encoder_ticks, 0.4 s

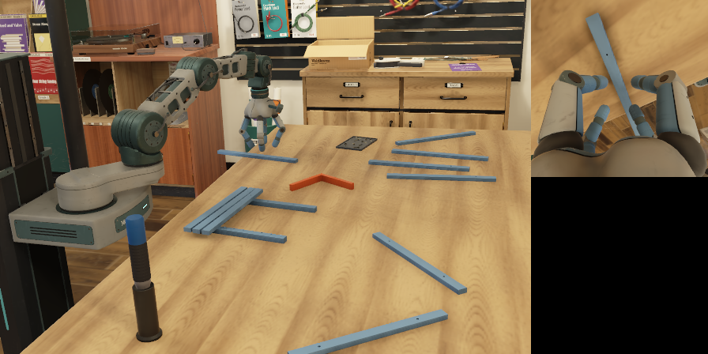R joints -49 -21 57 45 -2 77 -121, 344 629 815, 0 2 -100, -97 -22 -1, 59, tips 0 -39 157, 39 0 157, 0 38 157, -39 0 157. Torso joints 474. Base. Camera 1007 -1332 1400, -30 90 -32, 95 30 -5
1488,1808,2694,2559,2031,2924,670,59,0,-39,157,39,0,157,0,38,157,-39,0,157,474,0,0,2048

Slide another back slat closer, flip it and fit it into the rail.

1480,1831,2730,2494,2036,2968,481,59,0,-40,157,39,0,157,0,38,157,-39,0,157,474,0,0,2048
